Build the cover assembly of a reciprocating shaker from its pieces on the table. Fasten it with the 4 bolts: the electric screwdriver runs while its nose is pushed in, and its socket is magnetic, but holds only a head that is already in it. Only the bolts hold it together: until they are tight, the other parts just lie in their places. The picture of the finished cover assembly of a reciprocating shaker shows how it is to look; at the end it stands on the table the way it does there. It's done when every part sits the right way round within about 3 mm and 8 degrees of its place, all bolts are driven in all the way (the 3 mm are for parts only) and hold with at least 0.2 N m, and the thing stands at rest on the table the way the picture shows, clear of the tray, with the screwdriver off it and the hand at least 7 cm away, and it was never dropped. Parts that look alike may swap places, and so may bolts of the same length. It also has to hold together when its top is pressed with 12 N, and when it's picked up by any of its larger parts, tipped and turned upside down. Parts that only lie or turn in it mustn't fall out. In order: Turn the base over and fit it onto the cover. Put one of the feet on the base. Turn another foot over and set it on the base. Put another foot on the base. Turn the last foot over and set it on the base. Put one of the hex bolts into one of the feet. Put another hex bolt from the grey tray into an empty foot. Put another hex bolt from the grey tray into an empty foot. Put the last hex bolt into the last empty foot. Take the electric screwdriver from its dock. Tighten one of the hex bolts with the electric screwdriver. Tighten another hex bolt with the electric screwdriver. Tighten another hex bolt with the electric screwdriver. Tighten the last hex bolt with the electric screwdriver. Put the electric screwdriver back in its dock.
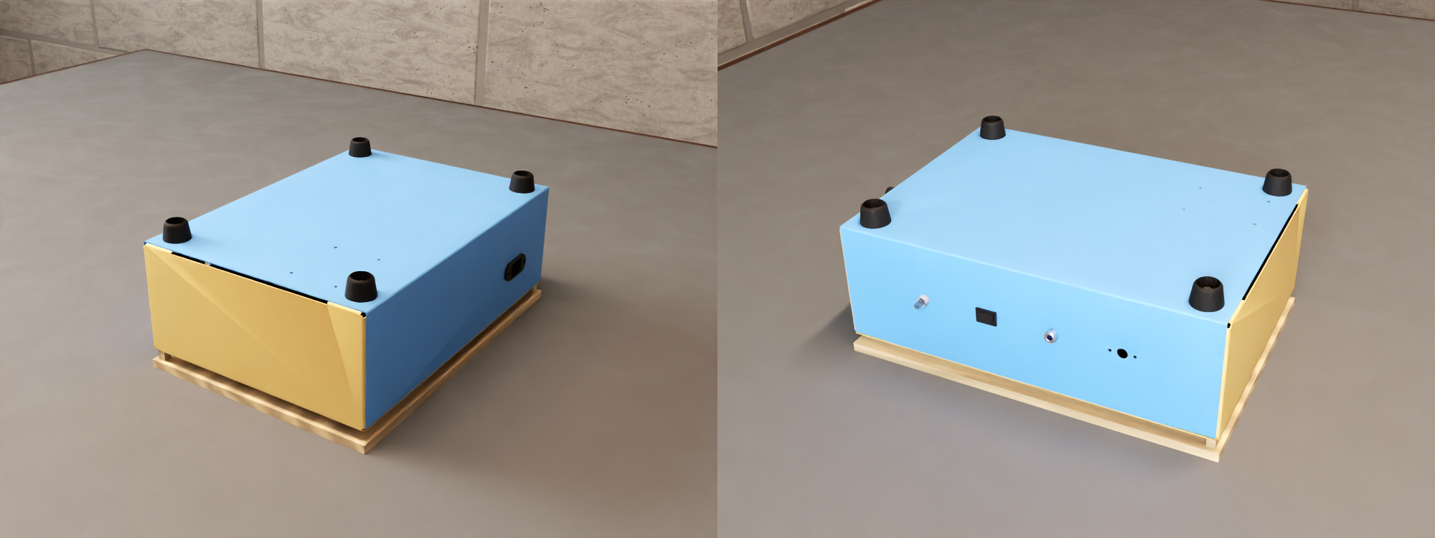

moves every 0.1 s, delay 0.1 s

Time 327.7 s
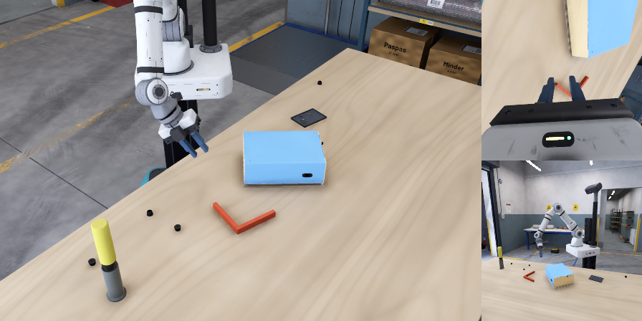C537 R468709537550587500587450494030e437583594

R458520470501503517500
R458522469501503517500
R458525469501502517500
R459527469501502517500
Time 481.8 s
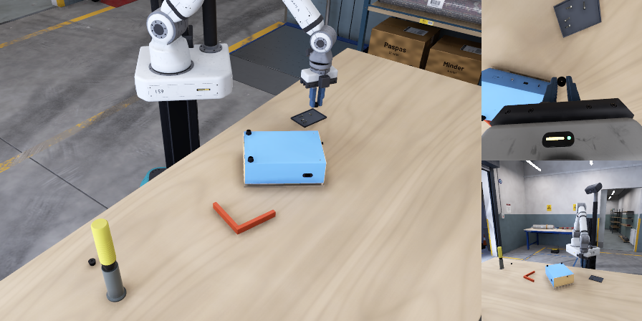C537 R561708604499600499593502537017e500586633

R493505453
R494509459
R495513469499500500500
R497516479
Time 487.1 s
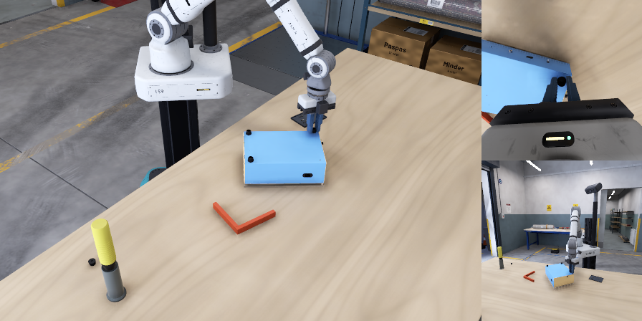C537 R558718582499600498593502537017e501595619

R501502501
R501502501
R501502500
hold
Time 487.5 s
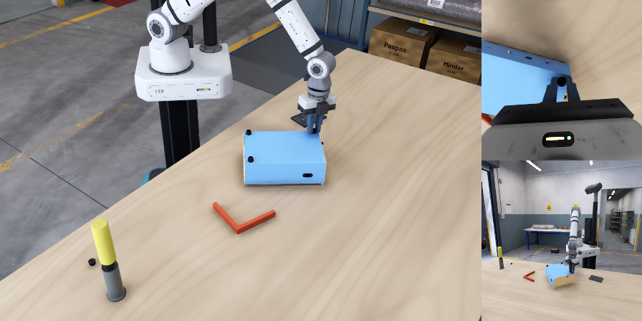C537 R558719582498600498593502537017e502596619

hold
R500500500
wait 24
R500500500500500500515
R500500500500500500510
hold
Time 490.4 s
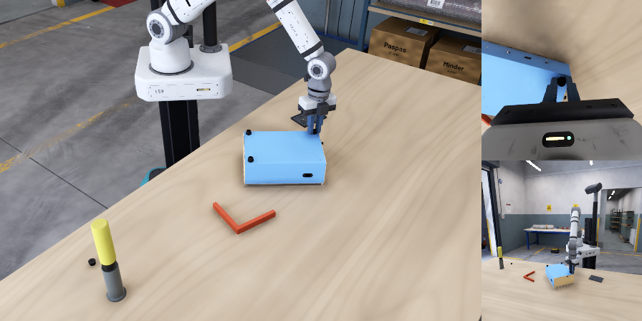C537 R558719582499600498593502537017e502596619

hold
hold
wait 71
R500499501
R500496501
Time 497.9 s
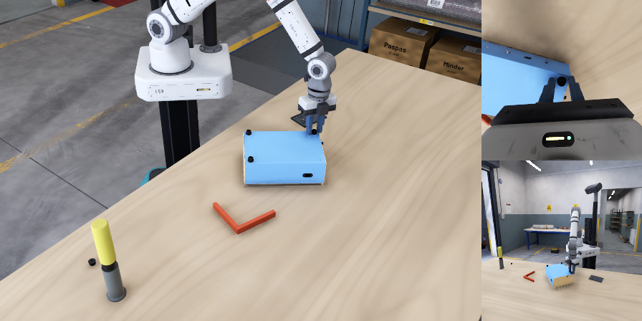C537 R558719582499600498593502537027e502596619

R499492501
R494485499500501500500
R488479497500503500500
R478474497500505500500
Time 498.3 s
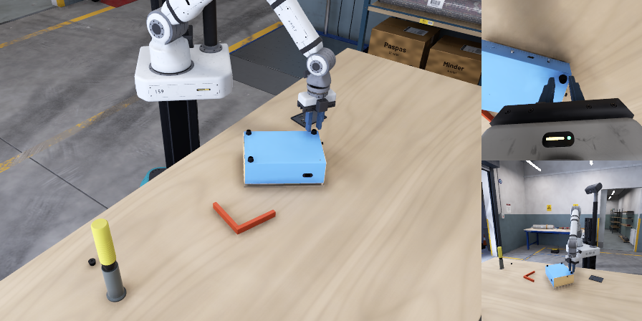C537 R558716582499600498593502536027e501594619

R470472498500506501500
R461475497500507501500
R455481495500508500500
R451487494500508500500
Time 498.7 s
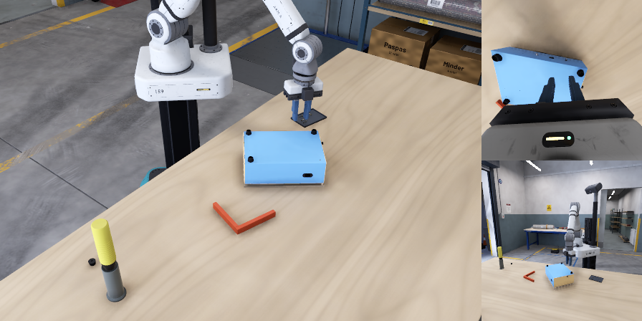C537 R544705581498600498596502527027e491584621

R450491495500508500500
R450495496500508501500
R449498497500509501500
R447500495500509501500
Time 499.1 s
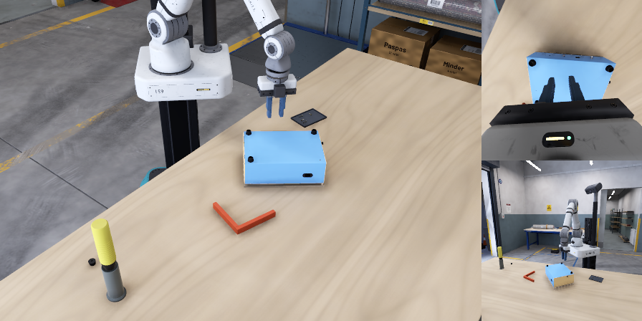C537 R523701579498600498599502516027e478576622

R446501493500508500500
R448505493500508500500
R451510494500508500500
R458514495500508501500
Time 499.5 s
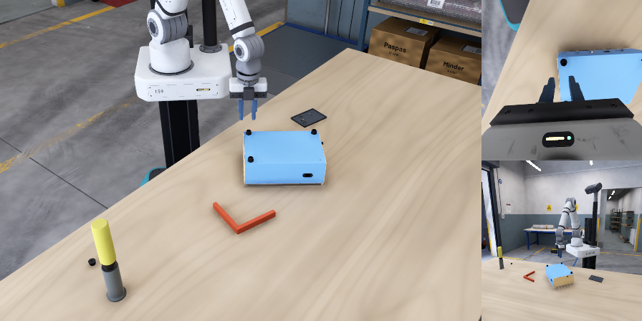C537 R502703576499600499600501504027e467571622

R466516495500507501500
R477515496500505501500
R486512498500503501500
R493506500
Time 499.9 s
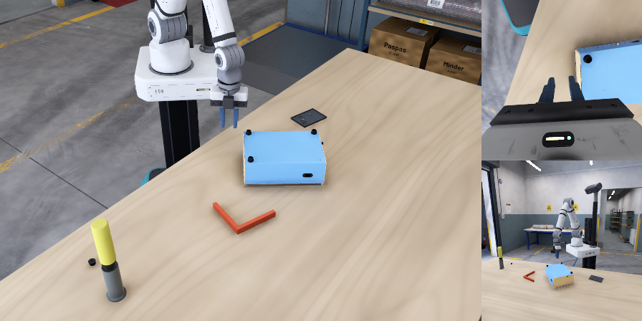C537 R489709574498600499600502495027e463572617

hold
hold
R500500500
hold
hold
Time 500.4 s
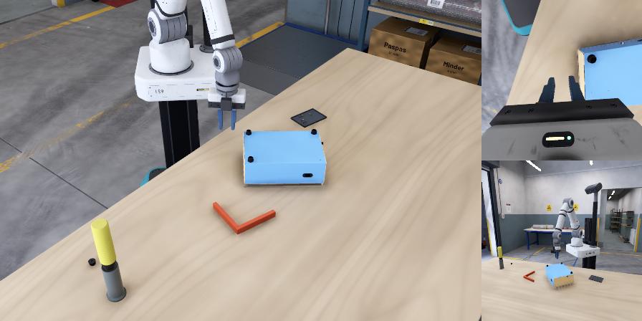C537 R488710575497600499600503495027e463572616

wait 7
B500500499
R499500499500501499500 B500500494
R495500497500502499500 B500500484
R488500494500503500500 B500500469
R481500491500505500500 B500500454
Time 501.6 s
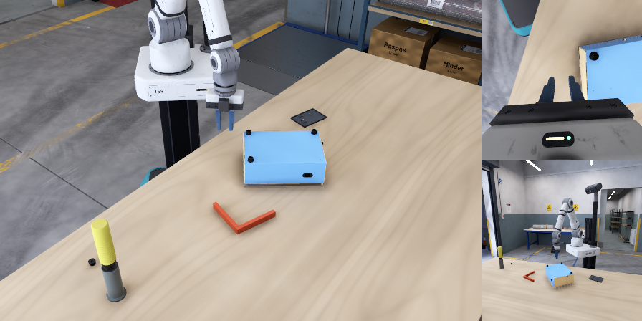C537 R485710573498600499600502491027e462572616

R476500489500506500500 B500500440
R475500490500507500500 B499499426
R474500492500507500500 B499499413
R474500494500506500500 B500498403
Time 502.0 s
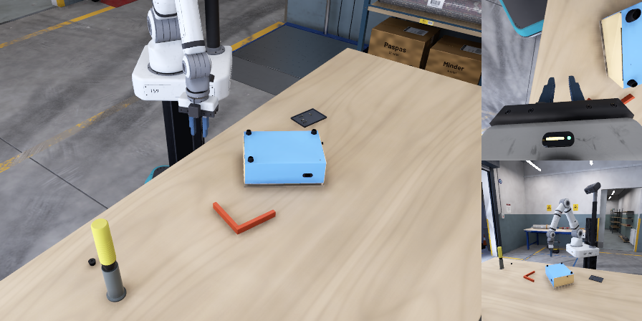C537 R464710565498600500596502471027e452572611

R475500495500506500500 B501497394
R479500497500505501500 B500497386
R483499501500504501500 B500495382
R486500501500503500500 B500493383
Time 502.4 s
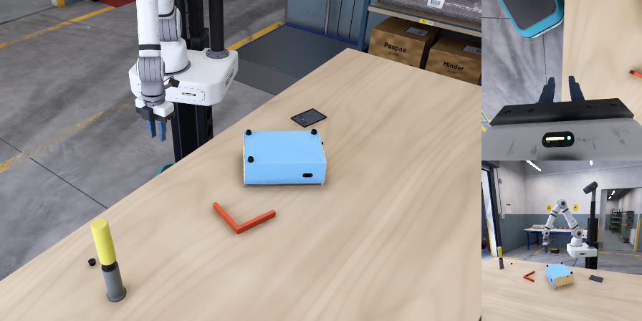C537 R435710561498600500585502448027e434572608

R489501501 B498493382
R497499503 B498491384
R501499502500499501500 B499486399
R504501499500497500500 B498486408
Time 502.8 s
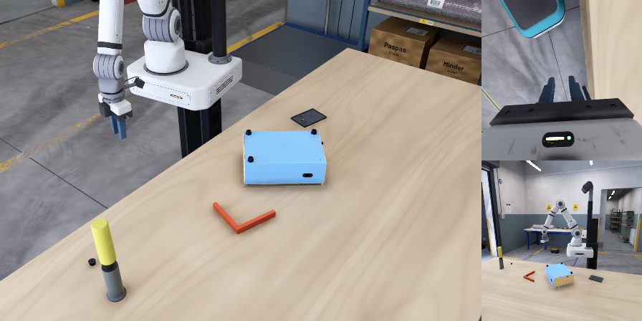C537 R402710565498600501567502425027e417572610

R514500498500496501500 B496487415
R517499497500495501500 B498482431
R514501495500495500500 B498481446
R519500494500494499500 B497481454
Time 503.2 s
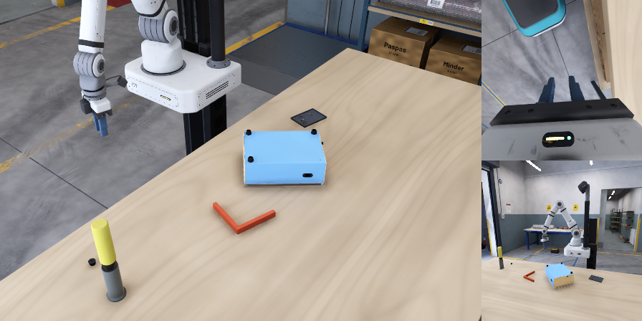C537 R389710569498600501558502419027e409571612

R523499493500494500500 B498479470
R520500492500494500500 B500479481
R519500493500494500500 B506478487
R516500494500495500500 B514478492
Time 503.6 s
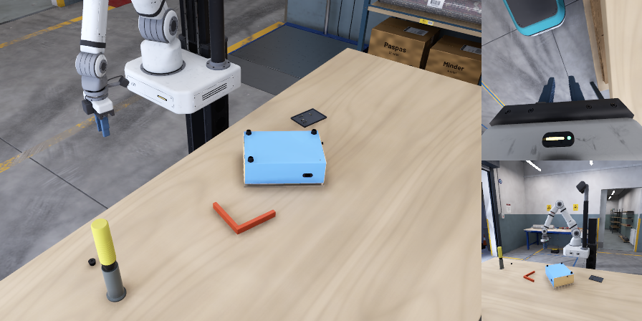C537 R393710568497600501560503420027e410571612

R510501494500496499500 B521479504
R514501492500496499500 B527480514
R519499493500496500500 B534481517
R513500495500497500500 B540481518
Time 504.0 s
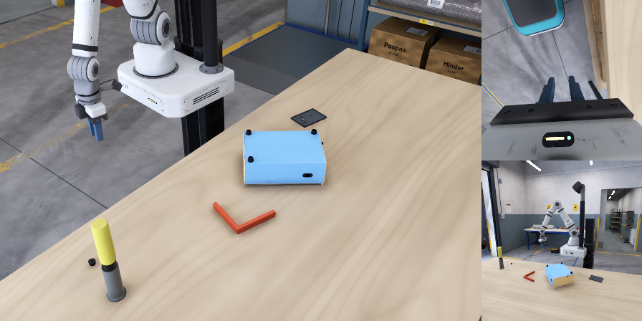C537 R388710560498600501562502422027e405572606

R506501496 B544482519
R504500497500499500500 B548483519
R503499499 B551484519
R501500498 B553484520
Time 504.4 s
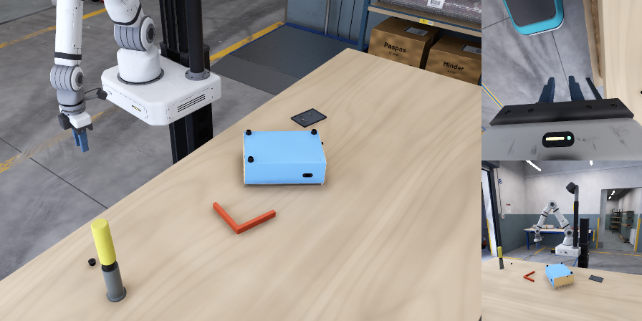C537 R381710548497600501564502423027e395572593

R501501498 B555485520
R502500499 B555486520
R502500499 B554487520
R502499499 B553487521
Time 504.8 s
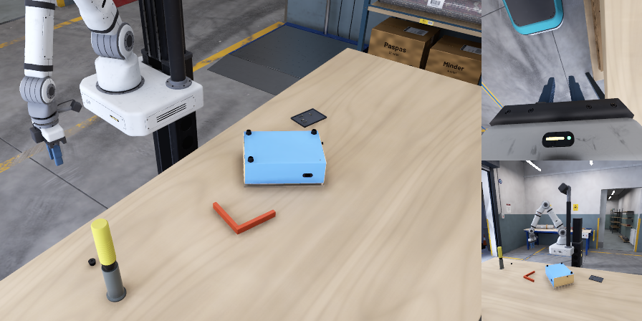C537 R365710530497600501564503424027e381572577

R502500499 B551488521
R501500499 B547489521
R502500499 B542489521
R503499499 B537490521
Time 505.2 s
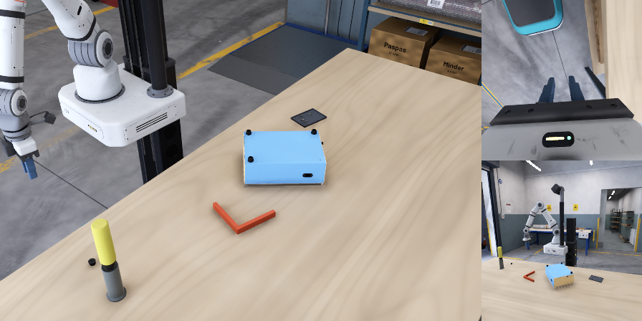C537 R352710515498600501564502423027e367572562

R502499499500499500500 B532490521
R502499499 B526490521
B519491522
R502500500 B512491522
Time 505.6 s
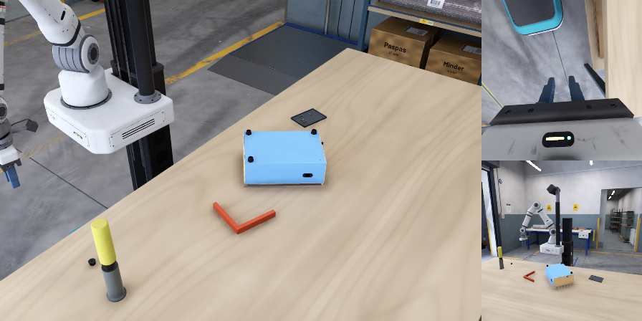C537 R344710506498600501565502424027e358572553

hold
B502492520
R501500500 B501492521
R502500499 B501492526
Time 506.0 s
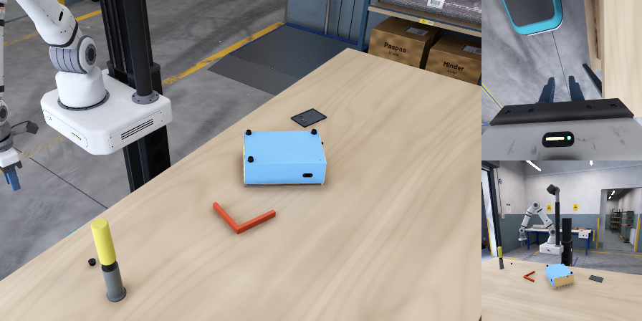C537 R346710503497600501567502426027e358572550

R506500497500499500500 B500492534
R510499497500498500500 B500493543
R514500497500497500500 B501493550
R515500496500496500500 B501494559
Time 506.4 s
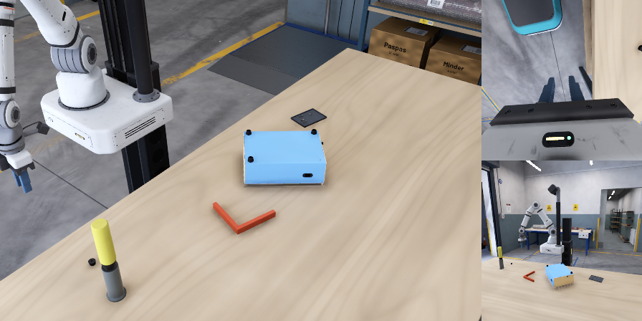C537 R356710501497600501573503432027e363572549

R517500496500496500500 B501494569
R518500498500496500500 B500494578
R519500500500496500500 B501496586
R518501498500495499500 B501497593
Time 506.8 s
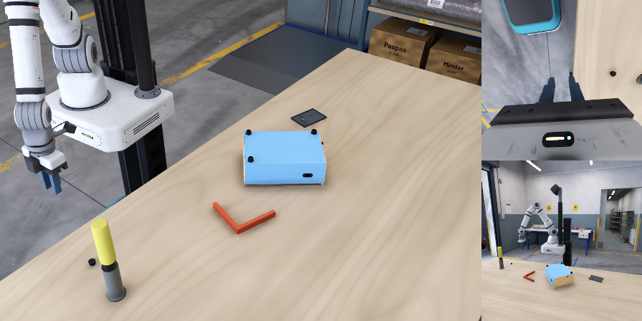C537 R377710499497600500584503447027e373572548

R517500499500496499500 B502497602
R517499502500496500500 B502498609
R516499502500496500500 B503500615
R516501501500496500500 B503500622
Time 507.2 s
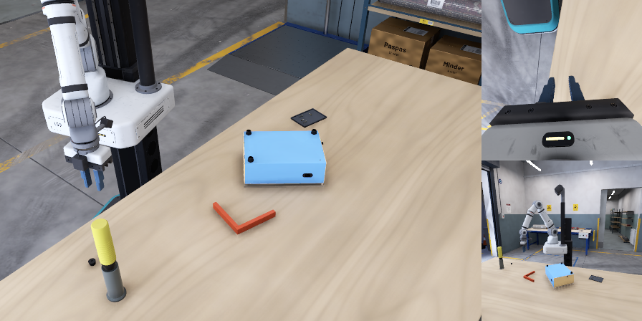C537 R405710502497600500595503469027e388572549

R514499504 B502500628
R512499505499498500500 B504504628
R512502500500498500500 B504504629
B500501628
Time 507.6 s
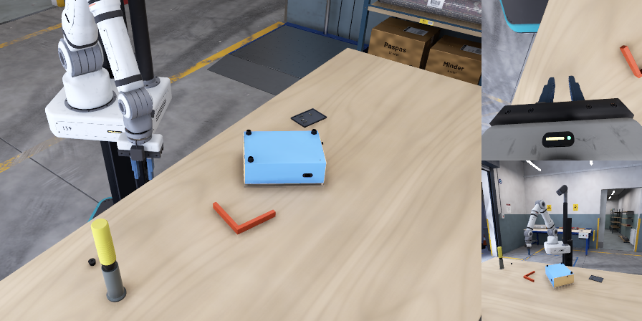C537 R437711514497600499600503497027e406573554

B502505625
R502501497 B503509620
R502504493501502501500 B497503611
R488496498 B497505612
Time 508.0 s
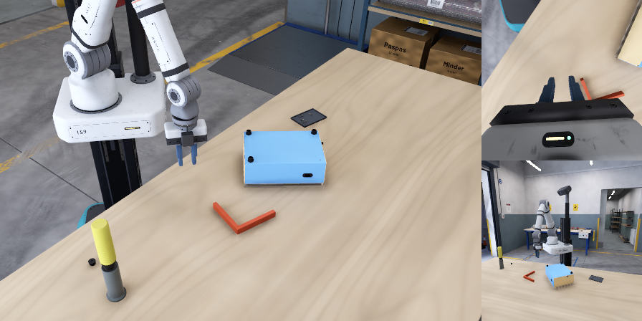C537 R463712533497600499596503527027e422573563

R493497494500503499500 B500512600
R505505489501503501500 B499510597
R493500492500503500500 B497506594
R489495495 B501511589
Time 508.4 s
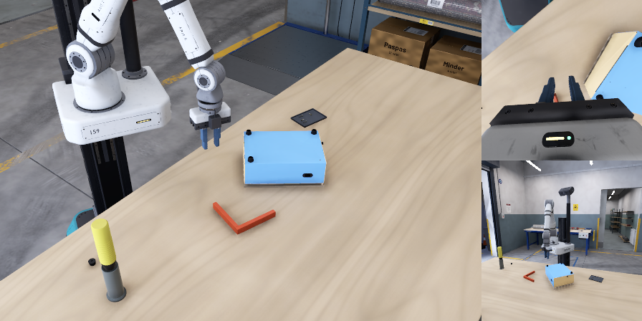C537 R476710555498600499589503546027e431573575

R503503491500502500500 B501514581
R501503490500503501500 B499509573
R487496490500503499500 B499510572
R496500490500503500500 B500514562
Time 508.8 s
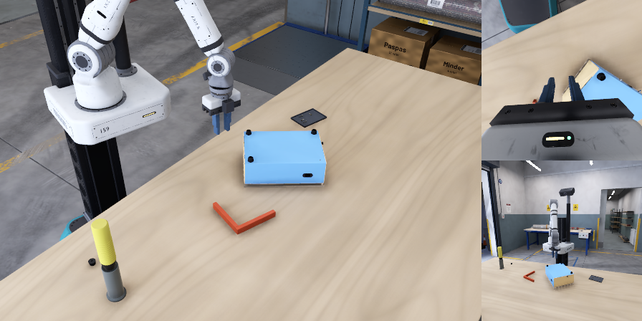C537 R484709572499600498580502561027e437573585

R503504490500503501500 B498512557
R494498490500503500500 B498512555
R494497492500503499500 B500515545
R503503489500503500500 B498515534
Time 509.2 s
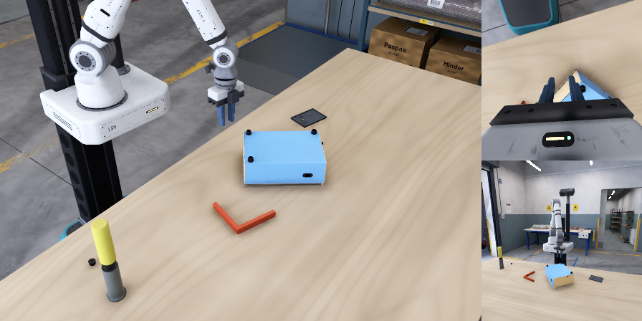C537 R488709583499600498573502568027e440573591

R497501484500504500500 B496514527
R493497485500504500500 B496515522
R498500488500503500500 B497516516
R499501489500503500500
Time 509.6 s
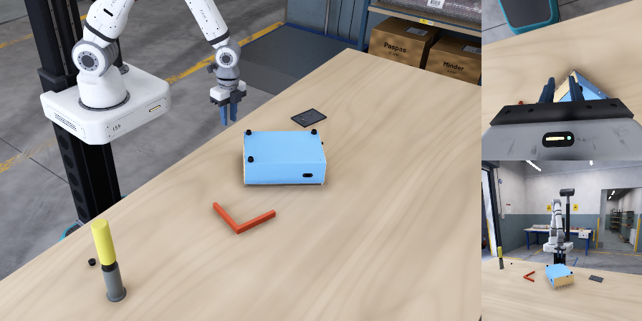C537 R490710583499600498573502568027e441573592

R496499490
R498500492500502500500
R500501495
R499500497500501500500
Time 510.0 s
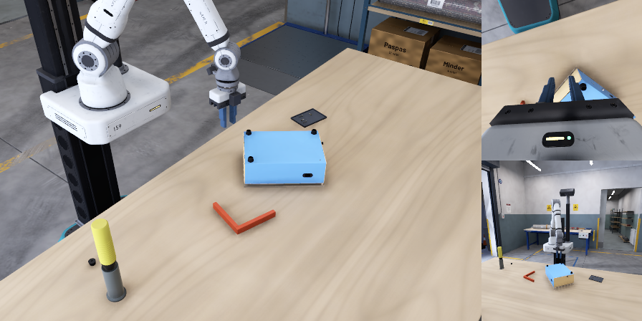C537 R489710580499600498575502567027e440573590

R499499499499501500500
R499499499
hold
hold
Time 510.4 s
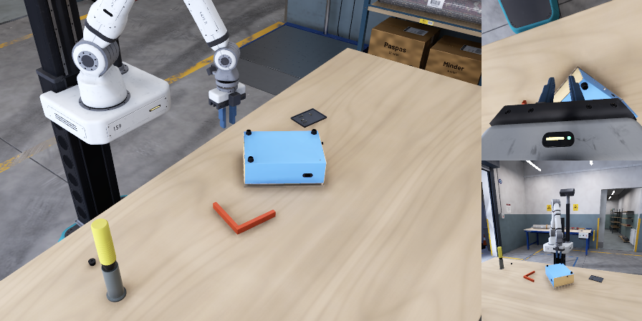C537 R488710579499600497575502566027e440573590

R500500500
B500500500
R500500500
hold
hold
